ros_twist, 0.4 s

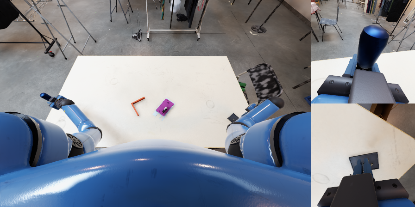R 365 -686 65, 0 0 -100, -81 -58 0, 8. L 462 775 134, 32 88 -34, 94 -34 0, 36. Base. Head 0 63. Camera 93 0 821, 45 0 -89, 0 -100 0

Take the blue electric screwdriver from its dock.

right_twist: {linear: {x: -0.027, y: -0.007, z: -0.046}, angular: {x: -0.36, y: -0.17, z: -0.48}}
right_gripper: {position: 0.009}
left_twist: {linear: {x: -0.001, y: -0.002, z: 0.075}, angular: {x: 0.00, y: 0.00, z: 0.00}}
left_gripper: {position: 0.001}
cmd_vel: {linear: {x: 0.000, y: 0.000}, angular: {z: 0.000}}
head: {pan: 0.00, tilt: 0.00}
